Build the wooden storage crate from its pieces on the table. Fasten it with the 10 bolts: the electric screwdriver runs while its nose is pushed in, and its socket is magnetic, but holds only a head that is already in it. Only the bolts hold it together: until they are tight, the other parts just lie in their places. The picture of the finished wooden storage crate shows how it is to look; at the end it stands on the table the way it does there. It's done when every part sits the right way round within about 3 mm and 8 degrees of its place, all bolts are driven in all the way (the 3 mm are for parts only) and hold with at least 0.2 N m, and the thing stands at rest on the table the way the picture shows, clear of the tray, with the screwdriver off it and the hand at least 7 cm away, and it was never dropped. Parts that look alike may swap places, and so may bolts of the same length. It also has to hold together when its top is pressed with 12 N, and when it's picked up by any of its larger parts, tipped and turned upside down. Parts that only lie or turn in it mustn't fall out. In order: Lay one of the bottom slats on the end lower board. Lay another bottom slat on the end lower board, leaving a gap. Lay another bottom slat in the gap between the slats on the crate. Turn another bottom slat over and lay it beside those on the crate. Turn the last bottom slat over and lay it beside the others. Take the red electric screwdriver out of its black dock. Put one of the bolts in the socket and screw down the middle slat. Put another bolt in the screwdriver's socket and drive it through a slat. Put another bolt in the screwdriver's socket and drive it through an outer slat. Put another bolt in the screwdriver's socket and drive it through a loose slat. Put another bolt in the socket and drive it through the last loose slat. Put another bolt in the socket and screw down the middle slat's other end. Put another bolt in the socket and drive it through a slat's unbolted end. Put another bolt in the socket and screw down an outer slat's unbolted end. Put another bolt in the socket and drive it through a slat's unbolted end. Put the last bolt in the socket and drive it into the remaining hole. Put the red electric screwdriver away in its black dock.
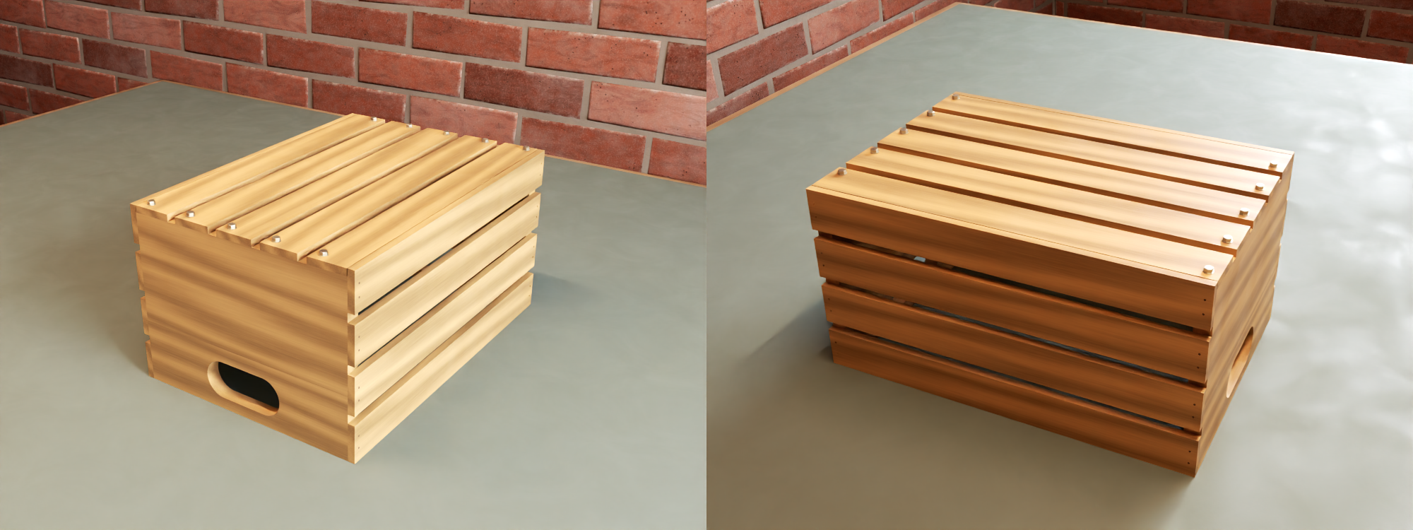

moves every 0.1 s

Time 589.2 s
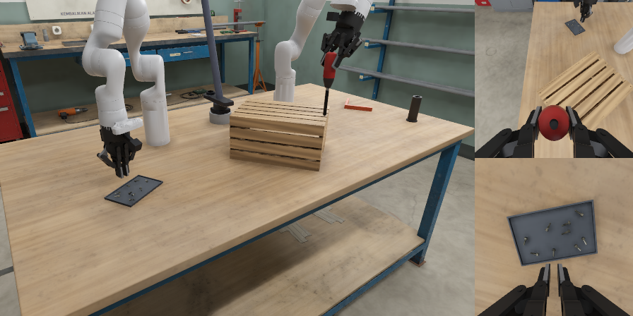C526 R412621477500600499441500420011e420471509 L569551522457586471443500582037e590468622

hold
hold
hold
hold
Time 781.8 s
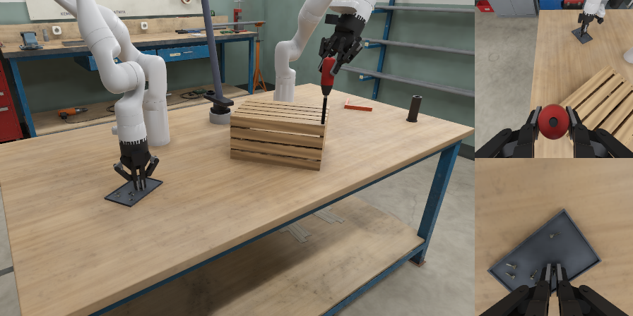C526 R425629470501600502590499544006e382489496 L563551502456584469443500582037e591476605

hold
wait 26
R500497500
R500493501
R498493506
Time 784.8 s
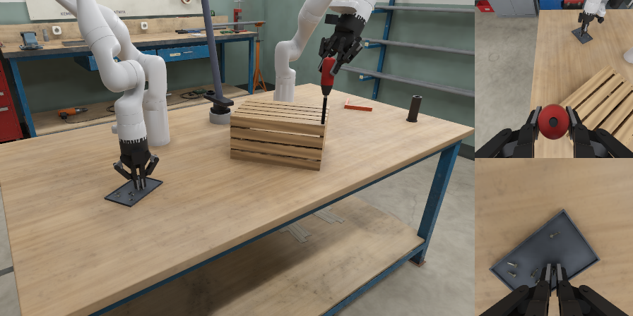C526 R425627470501600501590499544006e382488497 L563551502456584469443500582037e591476605

R497498512
R498503510
R499505503
R500505500
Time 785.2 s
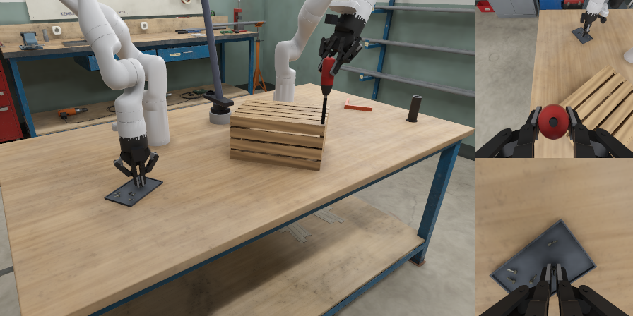C526 R424628473501600501590499544006e382487498 L563551502456584469443501582037e591476605

R500504500500500501514
R501502500500500500507
R501501501500500500500
R500500500
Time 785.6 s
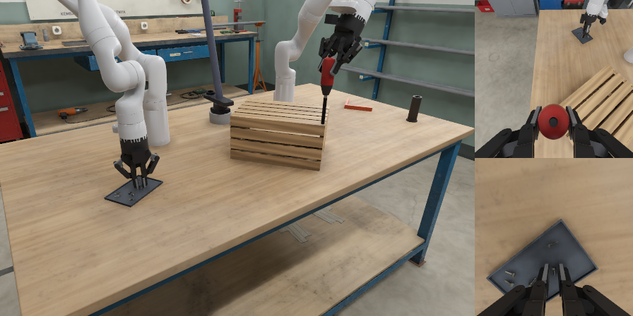C526 R425629473500600501590499544013e383487497 L563551502456584469443501582037e591476605

hold
hold
hold
R500496500
R500492500500500500503
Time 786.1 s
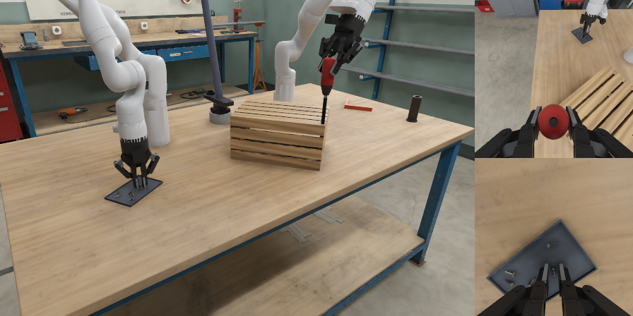C526 R425629474500600502590499544013e383487498 L563551502456584469443500582037e591476605

R501487496
R503486492
R505485489500500500497
R505487490
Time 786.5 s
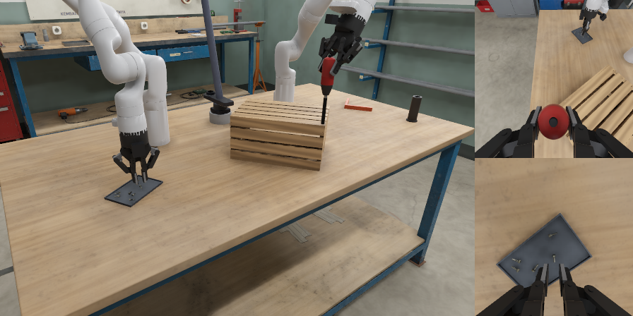C526 R426622471500600501590499544016e382485501 L563551502456584469443500582037e591476605

R503491493
R501497497
hold
hold
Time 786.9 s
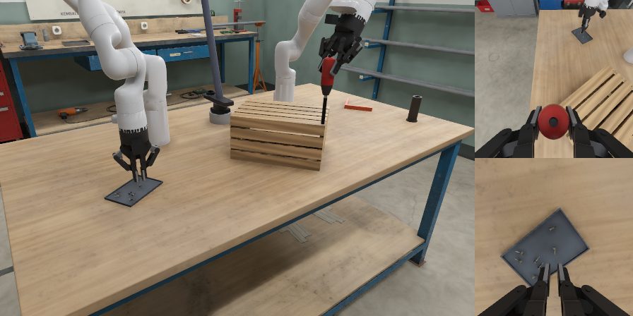C526 R427620469500600501590499544011e382485501 L563551502456584469443500582037e591476605

hold
hold
hold
hold
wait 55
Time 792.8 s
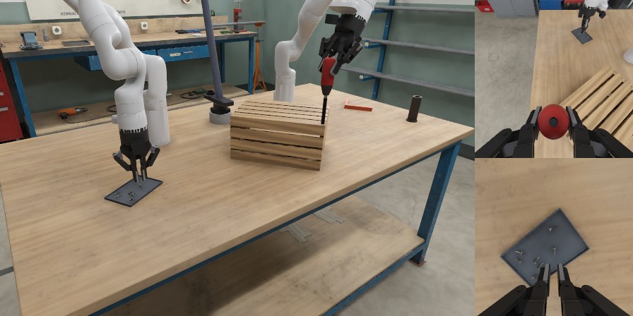C526 R427620469500600501590499544011e382485501 L563551502455584469444500583037e591476605

hold
R500502500
R500504501500499500500
R500506502500498500500
R500506501500498500500
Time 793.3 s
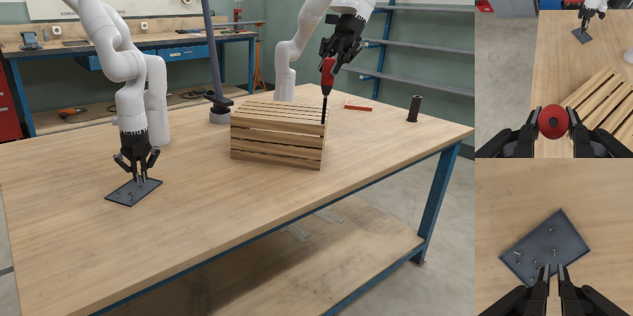C526 R427622469500600501589499546011e383485500 L563551502455584469444500583037e591476605

R500506501
R500506501500499500500
R500506502500498500500
R500506502
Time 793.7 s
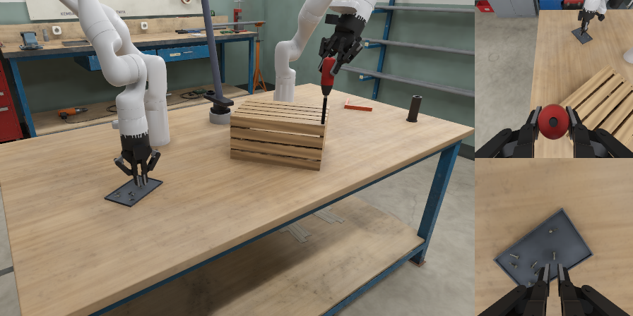C526 R427624470500600501588499548011e383487498 L563551502455584469444500583037e591476605

R499506502500498500500
R499506501
R500505501500499500500
R501505501
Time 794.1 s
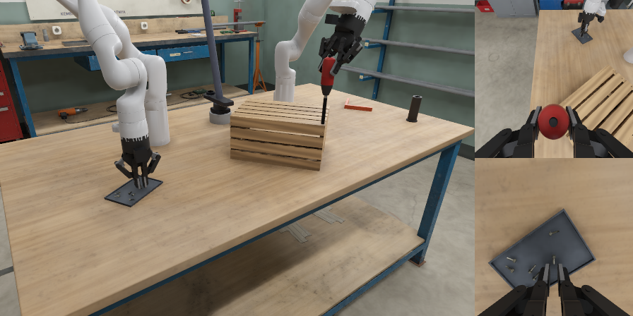C526 R426627470500600501587499549011e383488497 L563551502456584469443500583037e591476605

R500505500
R499505500
R499505500
R500505500
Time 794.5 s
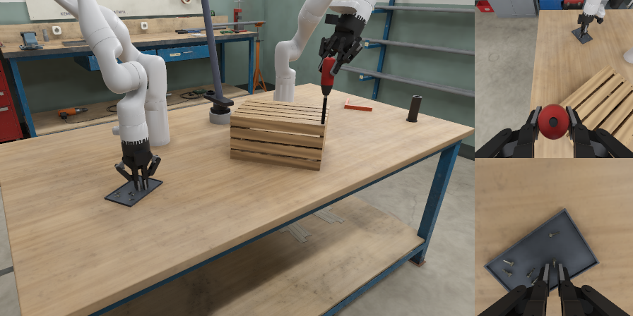C526 R426629470500600501587499549011e383489495 L563551502456584469443500583037e591476605

R500504500
R500500500
hold
hold
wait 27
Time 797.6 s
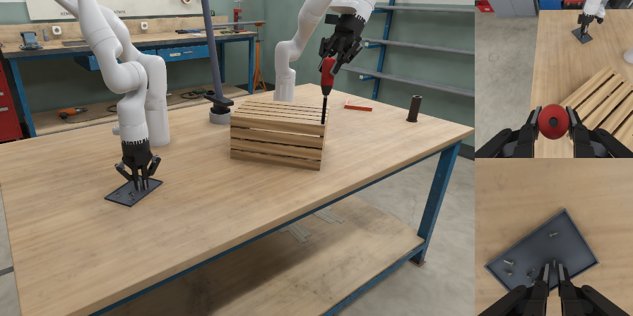C526 R426629470500600501587499549011e383489495 L563551502456584469444500583037e591476605

hold
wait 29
R500500500500500500495
R500500500500500500495
R500500500500500500491
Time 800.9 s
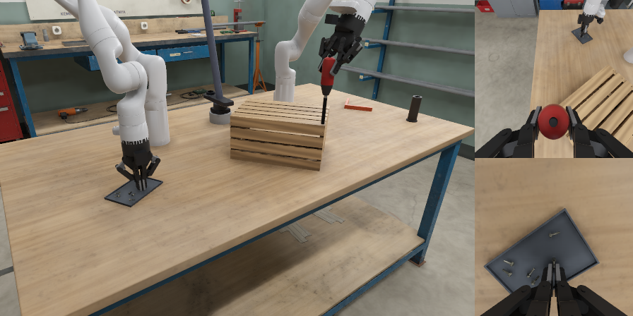C526 R426629470500600501587499549003e383489495 L563551502456584469443500583037e591476605

hold
hold
hold
hold
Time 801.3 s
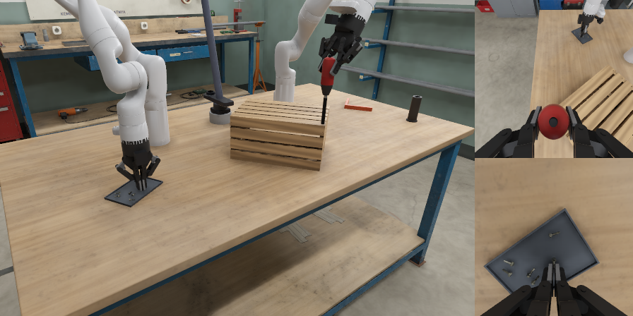C526 R426629470500600501587499549002e383489495 L563551502456584469444500583037e591476605

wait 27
L500510500
hold
hold
hold
hold
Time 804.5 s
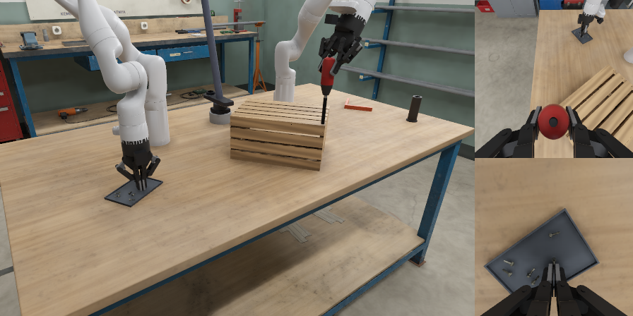C526 R426629470500600501587499549002e383489495 L563551502456584469443501582037e591476605

hold
hold
hold
hold
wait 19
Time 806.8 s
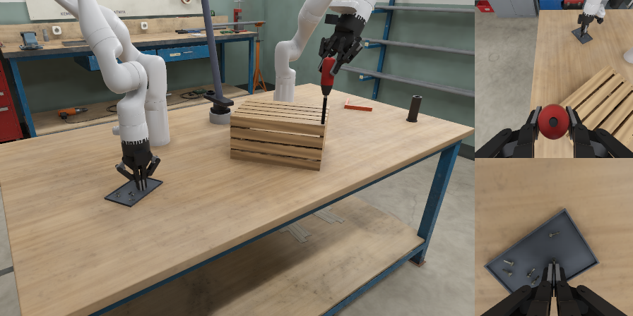C526 R426629470500600501587499549002e383489495 L563551502456584469443500582037e591476605

hold
hold
hold
hold
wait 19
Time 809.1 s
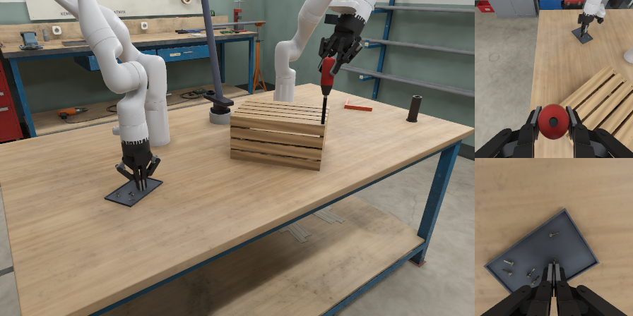C526 R426629470500600501587499549002e383489495 L563551502456584469443501582037e591476605

R500498500 L501506499
R500490500 L501494500
R501480498500501499500 L501480500
R509472495503505495500e476501513 L500473501
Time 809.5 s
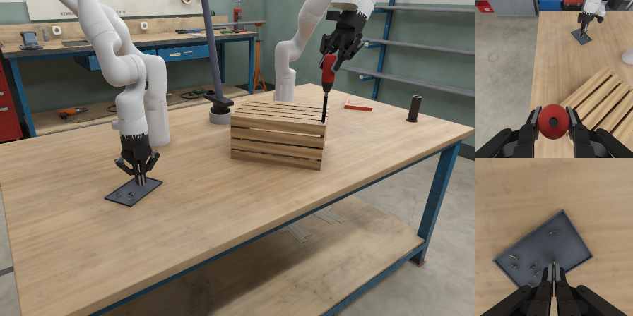C526 R427623470501600501588498548002e382487499 L563547502455584469443500582037e591476605

R519469492507511490500 L495468499
R528473490511516486500 L479483495
R534480488514518484500 L463494490
R538486488517519484500 L450500489
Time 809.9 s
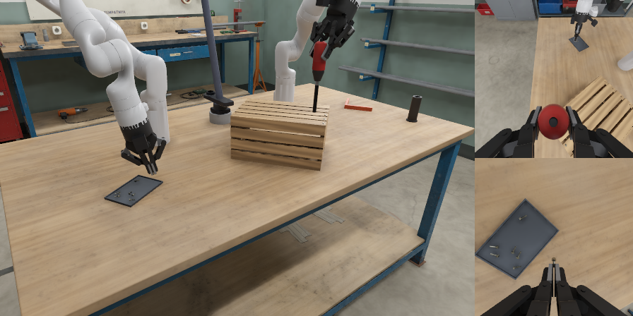C526 R439612465523596514594474524002e372492499 L552540500455584469444500583037e586475603

R541488488518519484500 L449505492
R543490491519519485500 L449509493
R544491493521518486500 L450510494
R544494497522517487500 L452511493
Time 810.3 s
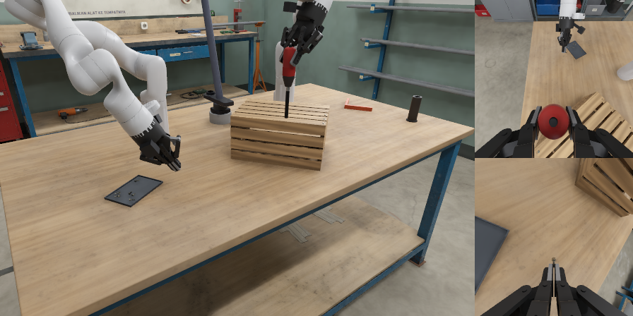C526 R457607461547583530588454489002e368506489 L531544497455584469444500583037e576475600

R543496501523517487500 L455512494
R543497506524516488500 L460511494e486504490
R542497509525514489500 L465510495
R540498514526512490500 L470512495
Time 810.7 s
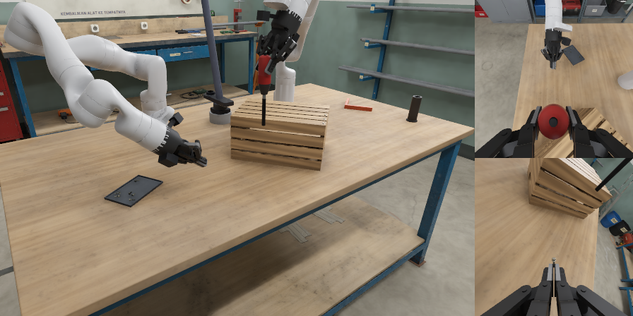C526 R474606464567561543574451454002e369522479 L514550494456584469443500583037e570476596

R537499517527512491500 L474513495
R535500522528510492500 L481511494499500500500
R533500524529508492500 L487509495
R530501528530507493500 L492508497
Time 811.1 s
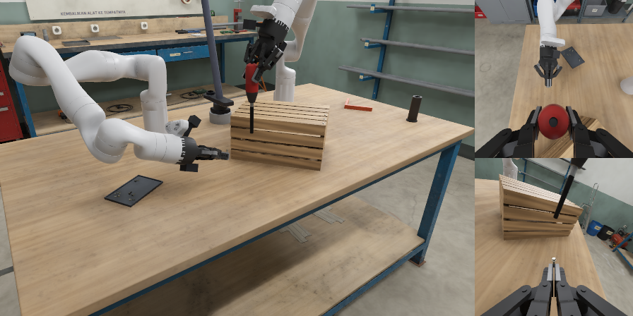C526 R489605473579532553561469428002e369540472 L506555492456584469444501583037e565478592

R526501529529506494500 L497506499
R523501530528504494500 L501502499
R521501530526502494500
R517502527519501496500
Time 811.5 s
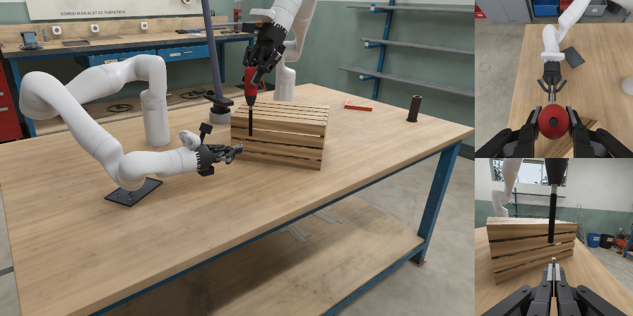C526 R498606485583504556556495417002e371561468 L506556492455584469444501583037e565479592

R514502522511500498500
R511501514505500499500
R509500510
R507500505
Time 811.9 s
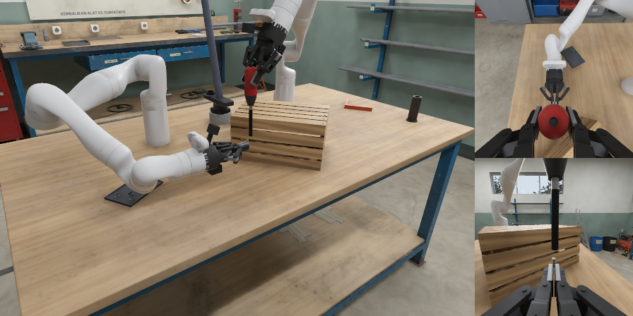C526 R503606490583499556556500417002e372569468 L506556492456584469444501583037e565479592

R506500505
hold
R501500501
hold
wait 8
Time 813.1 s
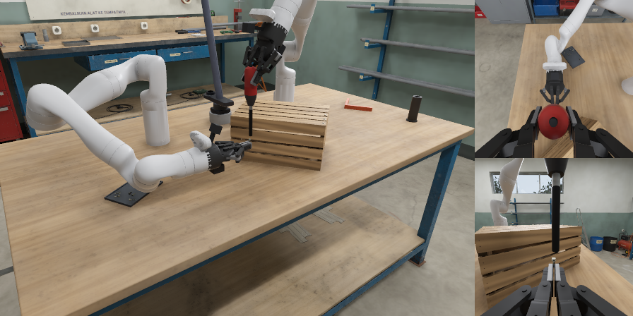C526 R504606491583499556556500417002e373569467 L506556492455584469444501583037e565479592

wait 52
R500500500500500500507
L499501501
L498503501
L498504501
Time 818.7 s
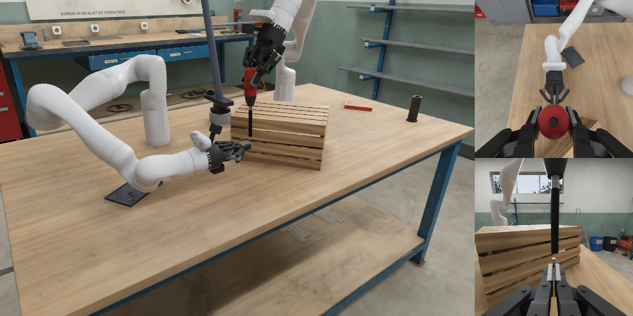C526 R504606491583499556556500417002e373569467 L506557492455584469444501583037e565479592

L499503500
L500502500
L500502500
L500504500
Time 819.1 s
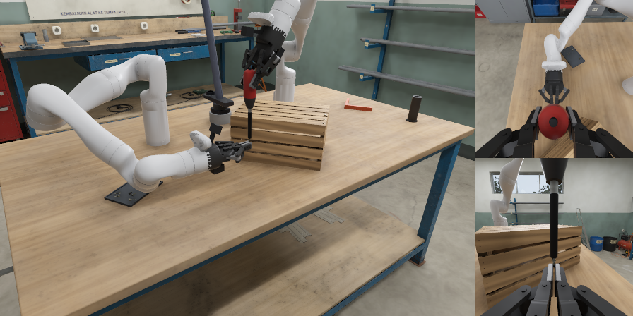C526 R504606491583499556556500417003e373569467 L505558492455584469444501583037e565479591

L500506500
L500507500
L500505500
L500505500
